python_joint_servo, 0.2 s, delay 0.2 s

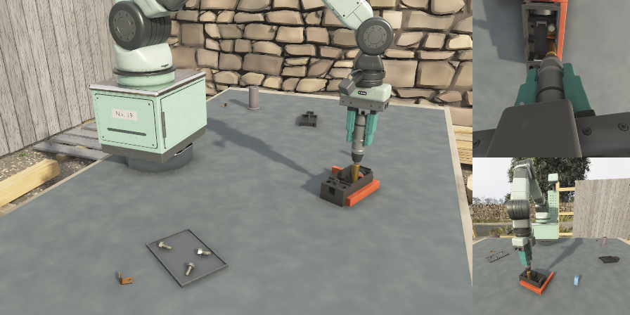R joints 7 52 13 85 -14 45 -69, 557 -20 151, -1 0 -100, 99 -17 -1, 30. Camera 638 -919 476, -36 84 -40, 92 39 -1
arm.servo_j([0.126, 0.901, 0.225, 1.487, -0.248, 0.790, -1.208])
arm.gripper.move(0.030)

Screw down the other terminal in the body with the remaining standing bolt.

arm.servo_j([0.127, 0.899, 0.217, 1.496, -0.259, 0.751, -1.204])
arm.gripper.move(0.020)
